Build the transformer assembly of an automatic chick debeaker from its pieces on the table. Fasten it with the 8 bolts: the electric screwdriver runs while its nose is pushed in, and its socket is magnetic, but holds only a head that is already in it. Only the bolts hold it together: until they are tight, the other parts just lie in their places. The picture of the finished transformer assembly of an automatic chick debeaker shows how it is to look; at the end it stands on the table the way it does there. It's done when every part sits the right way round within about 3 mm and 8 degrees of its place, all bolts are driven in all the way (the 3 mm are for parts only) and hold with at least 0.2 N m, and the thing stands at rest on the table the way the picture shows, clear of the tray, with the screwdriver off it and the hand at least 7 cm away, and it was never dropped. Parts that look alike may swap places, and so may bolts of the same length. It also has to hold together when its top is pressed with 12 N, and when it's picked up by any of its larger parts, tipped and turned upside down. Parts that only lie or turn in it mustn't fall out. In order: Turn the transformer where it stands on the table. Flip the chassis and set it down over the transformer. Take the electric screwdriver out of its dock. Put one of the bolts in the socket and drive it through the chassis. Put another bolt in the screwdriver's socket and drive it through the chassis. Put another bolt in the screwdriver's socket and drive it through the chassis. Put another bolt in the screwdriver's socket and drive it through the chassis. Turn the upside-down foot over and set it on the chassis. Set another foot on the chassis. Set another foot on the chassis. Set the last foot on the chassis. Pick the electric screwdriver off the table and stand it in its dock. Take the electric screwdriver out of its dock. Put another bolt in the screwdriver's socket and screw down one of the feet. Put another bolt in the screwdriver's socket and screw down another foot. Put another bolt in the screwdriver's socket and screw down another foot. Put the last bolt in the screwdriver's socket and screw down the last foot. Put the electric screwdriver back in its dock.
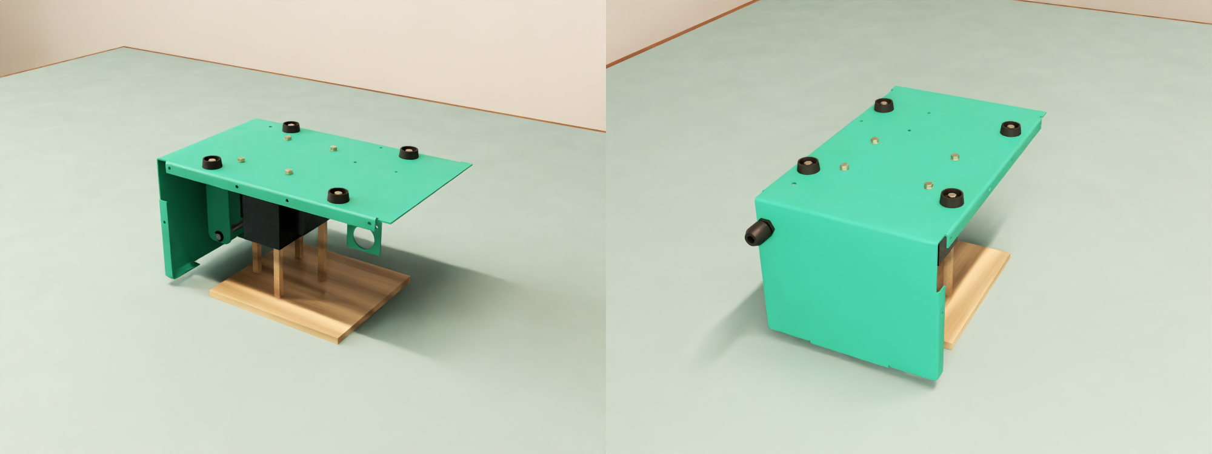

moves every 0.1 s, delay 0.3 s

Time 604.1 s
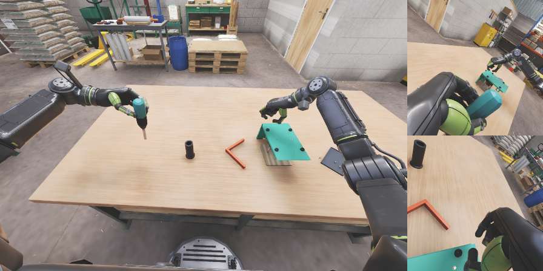C547 R577609374500600500422500562011t517529606i517566608m507543574r490541566l479539559e603581289 L447573346579537451446502416027t514475624i520433626m504433626r487433622l472437609e380565276 E502547

L506493498496485490500e494513479
L506493498497485490500e495512480
L506494498498485490500e496511481
L506495498498486490500
L505494498499488492500t504462484e499509488
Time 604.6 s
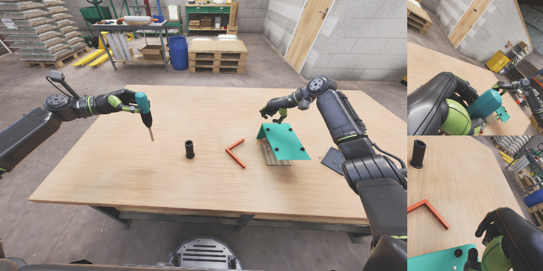C547 R577609374500600500422500562011t517529606i517566608m507543574r490541566l479539559e603581290 L451570347595518473473501404027t514475624i520433626m504433626r487433622l472437609e375573265 E502547

L504495499499492495500
L503497499499495496500
Le501505499
hold
hold
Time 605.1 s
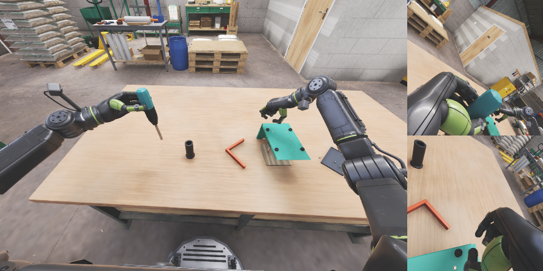C547 R577609374500600500422500562011t517529606i517566608m507543574r490541566l479539559e603581290 L453567348600502496496501400027t514475624i520433626m504433626r487433622l472437609e374577257 E502547

hold
Lt505462484
hold
hold
Li500523492m500512495
